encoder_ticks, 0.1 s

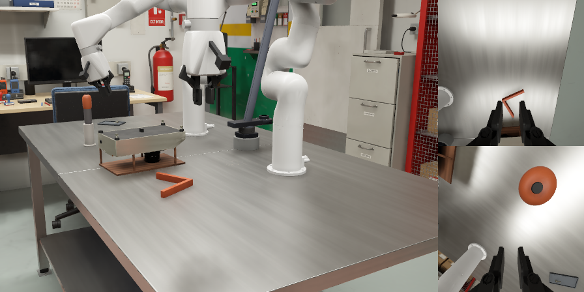R joints 34 -4 -42 121 2 78 -48, 434 -379 210, -27 12 -96, 59 -76 -26, 21. L joints 5 -15 -23 121 -6 73 -106, 441 481 290, 0 0 -100, 100 0 0, 25. Camera 983 1499 439, -48 -84 -23, -87 50 0
2430,2002,1565,3430,2068,2937,1502,21,2101,1879,1782,3422,1976,2876,839,25

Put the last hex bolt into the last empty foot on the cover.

2466,1978,1465,3451,2019,2911,1349,21,2101,1880,1782,3421,1976,2878,839,25
